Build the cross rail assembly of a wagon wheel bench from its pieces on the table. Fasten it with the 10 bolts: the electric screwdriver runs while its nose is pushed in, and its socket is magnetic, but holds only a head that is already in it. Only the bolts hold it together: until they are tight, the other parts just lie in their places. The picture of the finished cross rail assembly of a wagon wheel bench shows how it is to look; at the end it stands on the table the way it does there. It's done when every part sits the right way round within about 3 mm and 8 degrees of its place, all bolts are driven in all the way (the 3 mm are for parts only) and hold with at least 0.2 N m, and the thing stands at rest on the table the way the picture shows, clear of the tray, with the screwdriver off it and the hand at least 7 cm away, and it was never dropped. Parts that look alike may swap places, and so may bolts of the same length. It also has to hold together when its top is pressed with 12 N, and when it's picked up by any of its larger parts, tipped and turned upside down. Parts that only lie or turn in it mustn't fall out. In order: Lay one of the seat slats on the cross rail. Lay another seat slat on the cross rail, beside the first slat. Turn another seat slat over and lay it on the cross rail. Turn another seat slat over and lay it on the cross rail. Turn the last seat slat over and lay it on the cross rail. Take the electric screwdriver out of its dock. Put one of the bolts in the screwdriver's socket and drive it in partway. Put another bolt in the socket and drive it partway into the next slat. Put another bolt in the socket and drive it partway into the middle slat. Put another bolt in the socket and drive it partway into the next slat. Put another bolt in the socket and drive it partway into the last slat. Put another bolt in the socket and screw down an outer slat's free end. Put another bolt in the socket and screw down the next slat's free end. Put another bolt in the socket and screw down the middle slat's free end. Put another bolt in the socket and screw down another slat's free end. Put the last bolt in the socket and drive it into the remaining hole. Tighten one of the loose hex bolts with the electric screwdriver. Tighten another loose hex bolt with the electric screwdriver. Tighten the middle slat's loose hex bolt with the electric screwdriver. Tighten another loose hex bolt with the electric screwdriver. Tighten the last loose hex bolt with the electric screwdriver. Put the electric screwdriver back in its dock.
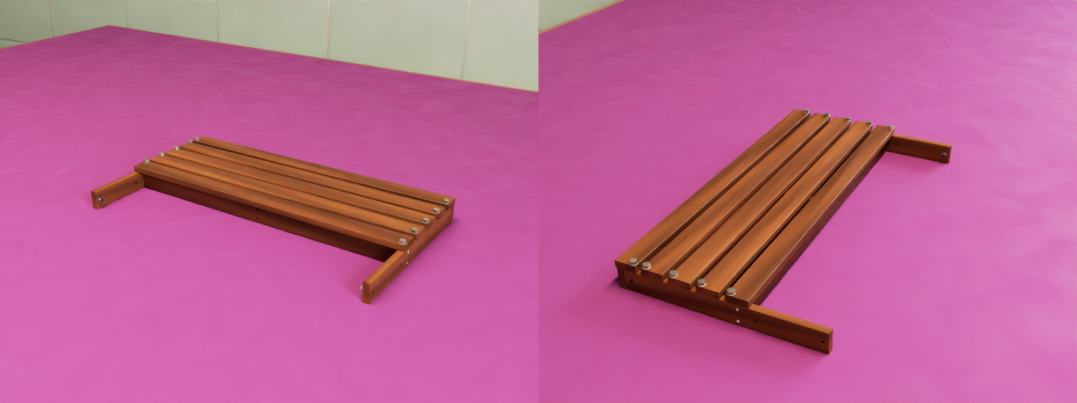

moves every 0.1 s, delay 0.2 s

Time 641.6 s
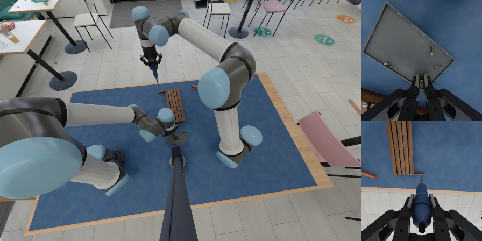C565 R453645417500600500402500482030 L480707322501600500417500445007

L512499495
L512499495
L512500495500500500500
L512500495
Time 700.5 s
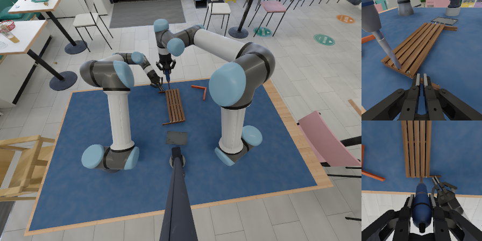C565 R474658421500600500402500482030 L458703420555552435421508440005

hold
R500500500
hold
hold
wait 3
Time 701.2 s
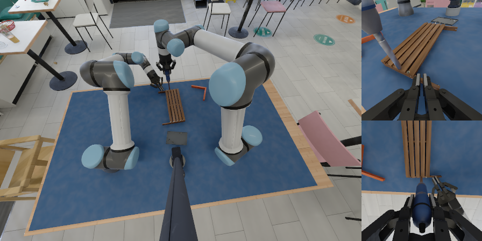C565 R474659421500600500402500482030 L458703420555552435421508440005

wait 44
R500502500
R500504500
R500505500
hold
R500504500
hold
hold
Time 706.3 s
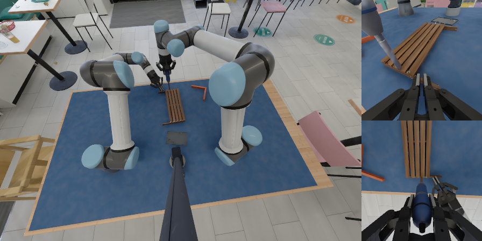C565 R474659421500600500402500482030 L458703420555552435421508440005

hold
hold
hold
hold
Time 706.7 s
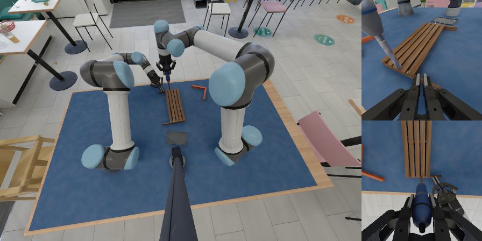C565 R474659421500600500402500482030 L458703420555552435421508440005

hold
hold
hold
hold
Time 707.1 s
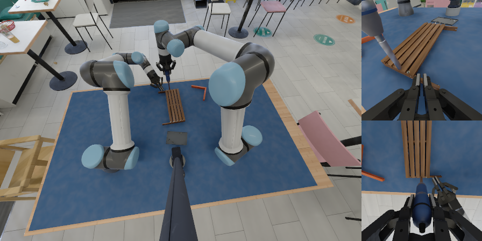C565 R474659421500600500402500482030 L458703420555552435421508440005

hold
hold
hold
hold
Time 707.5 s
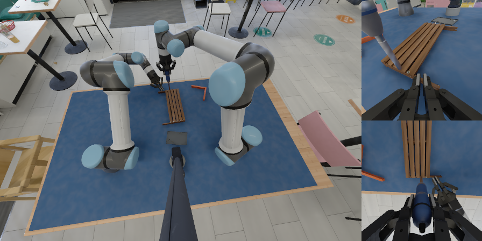C565 R474659421500600500402500482030 L458703420555552435421508440005

hold
hold
hold
hold
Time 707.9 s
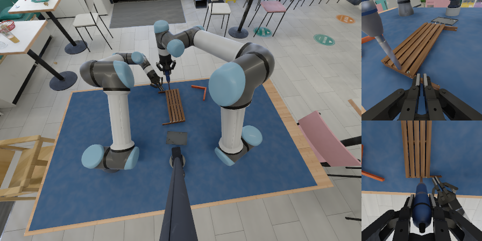C565 R474659421500600500402500482030 L458703420555552435421508440005

hold
hold
R501504500
R501505500
hold
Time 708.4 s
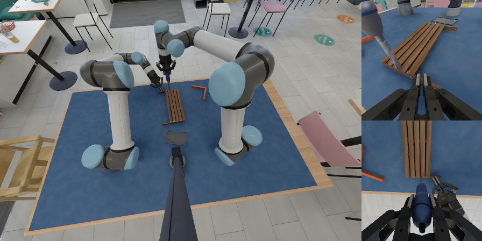C565 R474659421500600500402500482030 L458703420555552435421508440005

R500504500
hold
hold
hold
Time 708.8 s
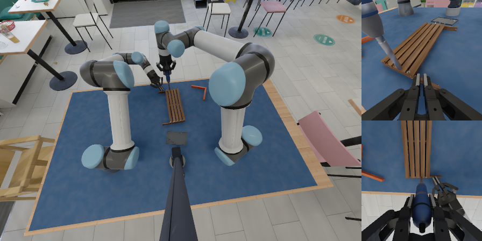C565 R474660421500600500402500482030 L458703420555552435421508440005

hold
hold
R500504500
hold
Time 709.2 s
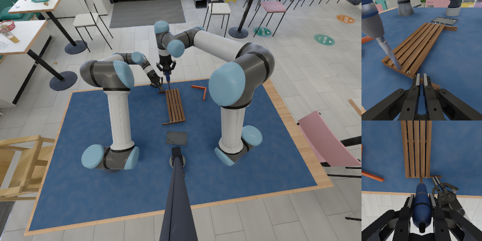C565 R474660421500600500402500482030 L458703420555552435421508440005

hold
hold
R500504500
hold
